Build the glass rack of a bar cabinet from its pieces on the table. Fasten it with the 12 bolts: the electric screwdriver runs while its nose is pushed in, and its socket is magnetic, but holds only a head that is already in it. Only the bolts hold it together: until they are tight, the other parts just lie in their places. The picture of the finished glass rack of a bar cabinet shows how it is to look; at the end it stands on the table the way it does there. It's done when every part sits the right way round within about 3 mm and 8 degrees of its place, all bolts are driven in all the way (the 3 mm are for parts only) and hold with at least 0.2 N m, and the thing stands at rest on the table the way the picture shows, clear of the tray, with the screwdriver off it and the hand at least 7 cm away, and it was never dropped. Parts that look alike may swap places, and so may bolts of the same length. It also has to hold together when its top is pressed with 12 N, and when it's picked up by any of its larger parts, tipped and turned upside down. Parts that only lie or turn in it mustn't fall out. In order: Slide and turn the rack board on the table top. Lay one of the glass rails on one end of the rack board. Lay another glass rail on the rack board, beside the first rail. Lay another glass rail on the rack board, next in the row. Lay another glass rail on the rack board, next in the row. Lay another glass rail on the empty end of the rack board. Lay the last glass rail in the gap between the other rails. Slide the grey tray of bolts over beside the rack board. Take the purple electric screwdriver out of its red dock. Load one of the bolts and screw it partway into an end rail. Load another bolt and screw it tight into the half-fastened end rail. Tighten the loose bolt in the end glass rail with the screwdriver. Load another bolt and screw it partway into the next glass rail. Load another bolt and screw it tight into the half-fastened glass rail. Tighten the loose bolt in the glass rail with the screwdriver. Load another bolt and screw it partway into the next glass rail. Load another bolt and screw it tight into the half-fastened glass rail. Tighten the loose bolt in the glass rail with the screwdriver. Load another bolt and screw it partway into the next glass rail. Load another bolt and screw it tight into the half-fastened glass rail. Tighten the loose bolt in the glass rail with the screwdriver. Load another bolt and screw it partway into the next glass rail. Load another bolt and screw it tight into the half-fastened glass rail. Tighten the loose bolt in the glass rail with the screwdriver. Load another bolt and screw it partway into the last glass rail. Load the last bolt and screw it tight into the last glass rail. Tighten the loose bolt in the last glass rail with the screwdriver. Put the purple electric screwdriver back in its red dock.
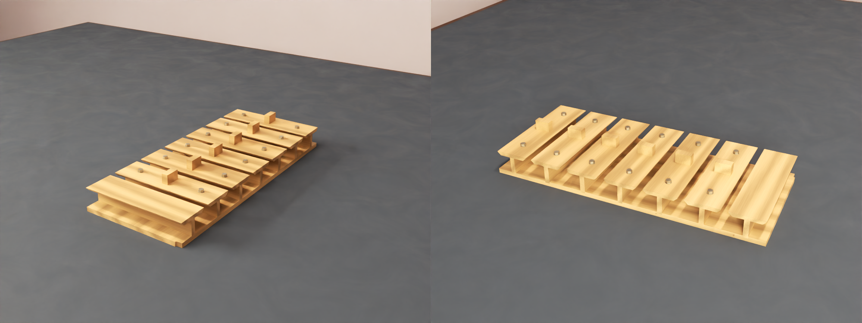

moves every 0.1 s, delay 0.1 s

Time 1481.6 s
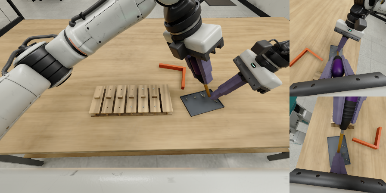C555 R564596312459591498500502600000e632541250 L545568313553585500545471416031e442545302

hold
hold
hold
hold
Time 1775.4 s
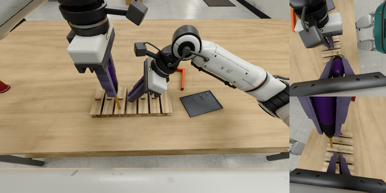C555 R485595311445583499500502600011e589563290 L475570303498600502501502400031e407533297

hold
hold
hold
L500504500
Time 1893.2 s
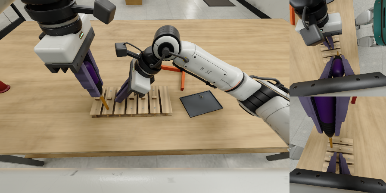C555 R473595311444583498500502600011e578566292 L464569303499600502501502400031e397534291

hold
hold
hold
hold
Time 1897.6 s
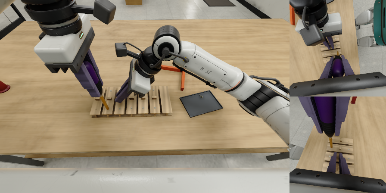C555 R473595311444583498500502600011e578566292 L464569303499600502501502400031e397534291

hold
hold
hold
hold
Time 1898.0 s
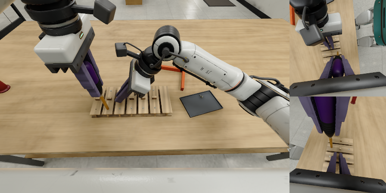C555 R473595311444583498500502600011e578566292 L464569303499600502501502400031e397534291

hold
hold
hold
hold
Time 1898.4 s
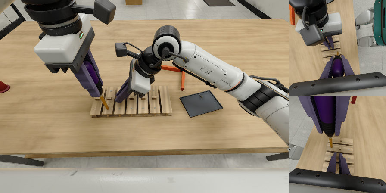C555 R473595311444583498500502600011e578566292 L464569303499600502501502400031e397534291

hold
hold
hold
hold
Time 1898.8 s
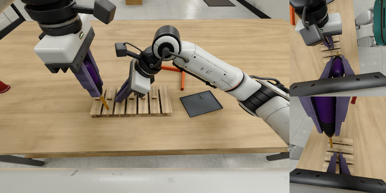C555 R473595311444583498500502600011e578566292 L464569303499600502501502400031e397534291

hold
hold
hold
hold
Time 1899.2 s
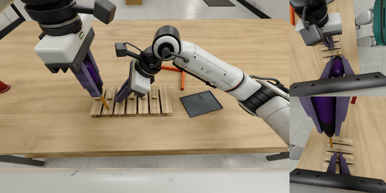C555 R473595311444583498500502600011e578566292 L464569303499600502501502400031e397534291

hold
hold
hold
hold
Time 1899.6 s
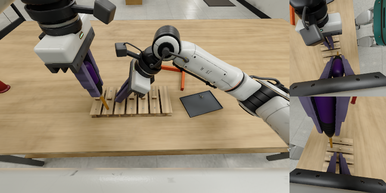C555 R473595311444583498500502600011e578566292 L464569303499600502501502400031e397534291

hold
hold
hold
hold
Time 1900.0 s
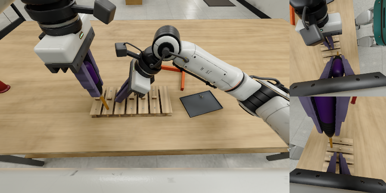C555 R473595311444583498500502600011e578566292 L464569303499600502501502400031e397534291

hold
hold
hold
hold
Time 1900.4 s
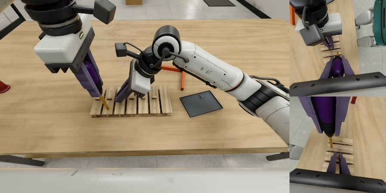C555 R473595311444583498500502600011e578566292 L464569303499600502501502400031e397534291

hold
hold
hold
hold
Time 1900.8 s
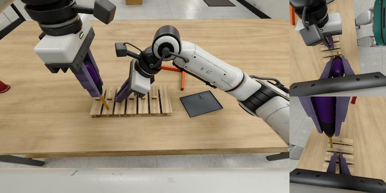C555 R473595311444583498500502600011e578566292 L464569303499600502501502400031e397534291

hold
hold
hold
hold
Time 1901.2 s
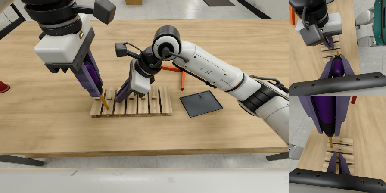C555 R473595311444583498500502600011e578566292 L464569303499600502501502400031e397534291

hold
hold
hold
hold
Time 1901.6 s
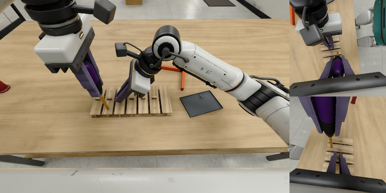C555 R473595311444583498500502600011e578566292 L464569303499600502501502400031e397534291

hold
hold
hold
hold
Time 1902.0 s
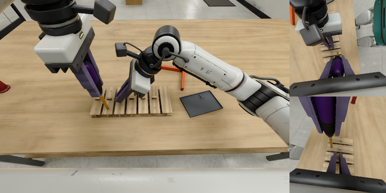C555 R473595311444583498500502600011e578566292 L464569303499600502501502400031e397534291

hold
hold
hold
hold
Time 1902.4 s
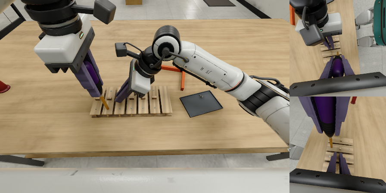C555 R473595311444583498500502600011e578566292 L464569303499600502501502400031e397534291

hold
hold
hold
hold
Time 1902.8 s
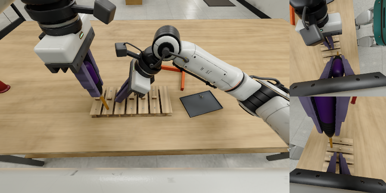C555 R473595311444583498500502600011e578566292 L464569303499600502501502400031e397534291

hold
hold
hold
hold
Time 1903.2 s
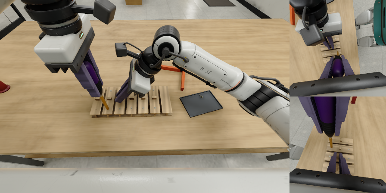C555 R473595311444583498500502600011e578566292 L464569303499600502501502400031e397534291

hold
hold
hold
hold
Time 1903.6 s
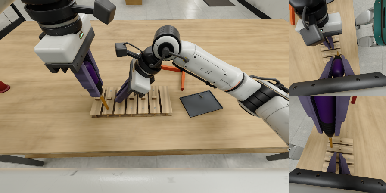C555 R473595311444583498500502600011e578566292 L464569303499600502501502400031e397534291

hold
hold
hold
hold
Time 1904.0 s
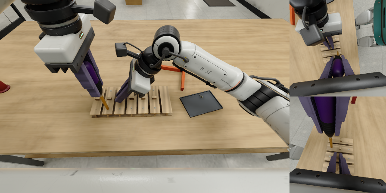C555 R473595311444583498500502600011e578566292 L464569303499600502501502400031e397534291

hold
hold
hold
hold
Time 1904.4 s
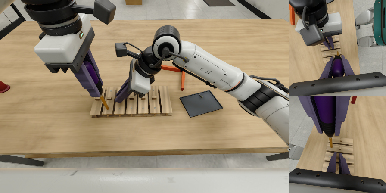C555 R473595311444583498500502600011e578566292 L464569303499600502501502400031e397534291

hold
hold
hold
hold
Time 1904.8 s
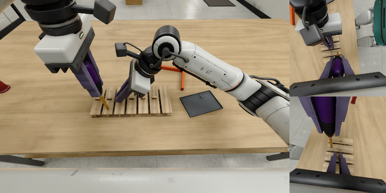C555 R473595311444583498500502600011e578566292 L464569303499600502501502400031e397534291

hold
hold
hold
hold
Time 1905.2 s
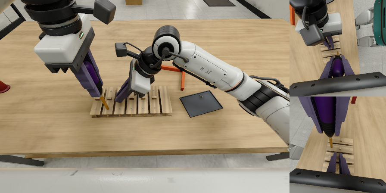C555 R473595311444583498500502600011e578566292 L464569303499600502501502400031e397534291

L500498500
L500497500e498492499
L500494500
L500492500e498488498
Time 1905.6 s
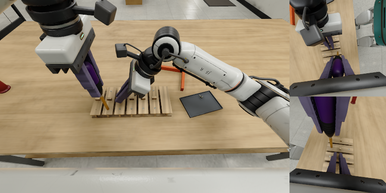C555 R473596310444583498500502600011e578567292 L464570303499600502501502400031e396534291

R500501500e500501500 L500494500
R501500500 L500494501
R502496500
R505492500501498499500
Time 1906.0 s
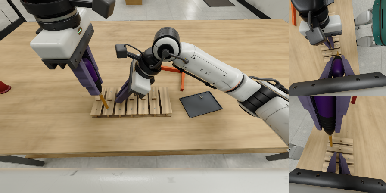C555 R474596311445583498500502600011e578567292 L464567303499600501501501400031e396530290

R512490502504493497500 L500496500e499493499
R521492502507488495500 L502491499e499487498
R533496503510481492500 L508488500500498498500e500484498
R544500505512476490500 L515486502498495495500e502482499
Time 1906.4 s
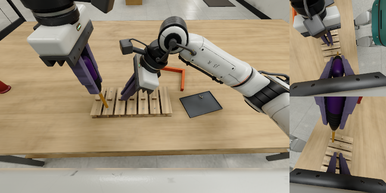C555 R483592312452587497481493598011e582561293 L465563303500600501502501400031e396524290

R550500506514473489500 L527486504497492491500e504480500
R553503505515471488503 L538489506497488487500e507486502
R553503507516470487500 L547492510496485484500
R552503508515471487500 L553494512495483482500
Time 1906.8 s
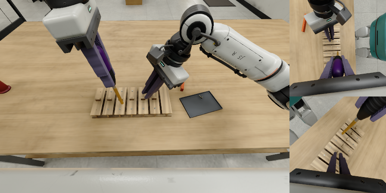C555 R503593315466594500446480581011e591557291 L478560305514599498516496401031e398520290

R552503509515471487500 L554497512495483481500
R553502509515471487496 L552497512495483481500e509511507
R553502510516471487500 L547496512496484483500
R553503510516470488500 L541496512497486485500
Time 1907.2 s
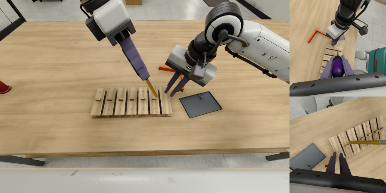C555 R527595319481598512413478544014e604552285 L501559310540591497537480409031e403524294

R552503510515470488505 L529498508497490489500
R550501510515471487500 L518498504498494493500
R545501508514474488500 L509498502499497496500
R538502507511478490500
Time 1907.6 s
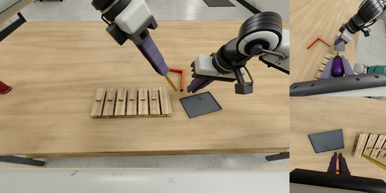C555 R551595325491595530401492494009e622547268 L512559313553585500545471416031e406528296

R527501505508485493500
R517500504505490495500
R509499502503495497500
hold
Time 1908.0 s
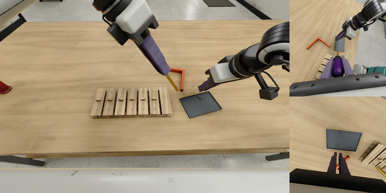C555 R559595327492593537403501477009e626545261 L512559313554584500545471416031e406528296

R500500500
hold
hold
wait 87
R500502500
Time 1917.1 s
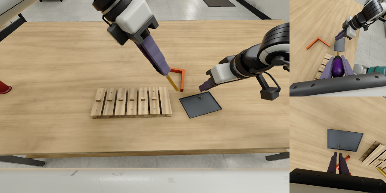C555 R559595327492593537403501477009e627545260 L512559313553584500545471416031e406528296

R500506500
R499511500500501501500
R499516501
R499518501500501500500
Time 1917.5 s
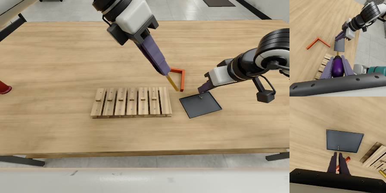C555 R559599327492592537403501478009e627546259 L512559313553584500545471416031e406528296

R499517500
R500512500
R500508500
R500504500
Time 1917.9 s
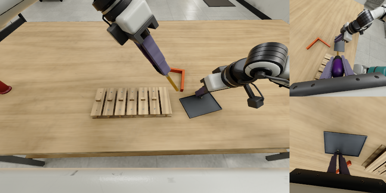C555 R559606327492593537402501478009e627548259 L512559313553585500545471416031e406528296

hold
R500501500500500500496
hold
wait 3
R500501500500500500497
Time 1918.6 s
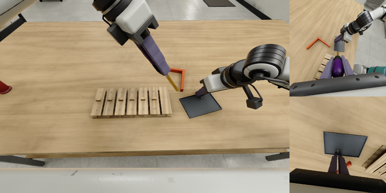C555 R559606327493593537402501478003e627548259 L512559313553584500545471416031e406528296

hold
hold
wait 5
Re498514499
hold
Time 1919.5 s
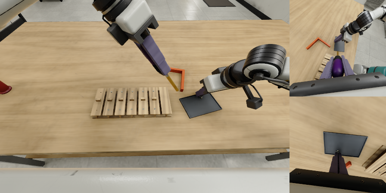C555 R559606327493592537402501478002e627548259 L512559313553584500545471416031e406528296

hold
hold
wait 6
R501499500
R501496499499501500500
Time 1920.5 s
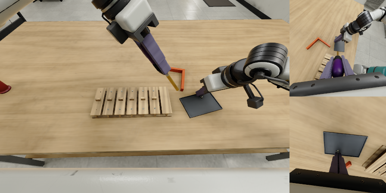C555 R559605327492593537402501478002e626551259 L512558313553584500545471416031e407528296

R501493499498504502500
R501491498497509503500
R503492496494516505500
R504494494491522507500
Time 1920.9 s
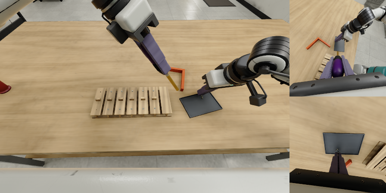C555 R560602326493594533400495492002e626550260 L512558313553585500545471416031e407528296

R504496493488526509500
R504498492487529510500
R503499491487530510500
R503500491487530510500
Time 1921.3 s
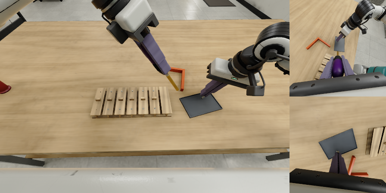C555 R562601321490598519408484536002e625550261 L512558313553584500545471416031e407528296

R503500492487531510500 L504500500
R504499492487531510500 L511501500e508495503
R504498492487531511500 L522502500
R503498492487531511500 L532503501
